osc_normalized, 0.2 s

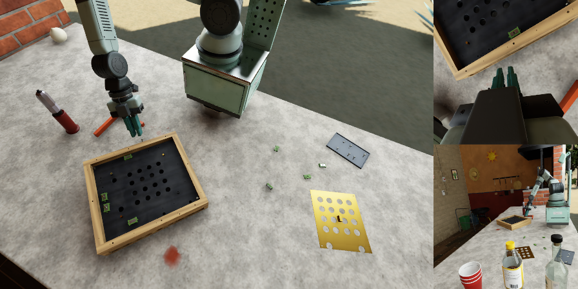R 343 -173 70, 29 36 -89, 58 -81 -13, 11. Camera 604 231 644, -51 -19 -84, -44 89 6

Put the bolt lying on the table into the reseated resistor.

[-0.043, -0.011, -0.074, -0.055, -0.149, 0.261, 0.76]
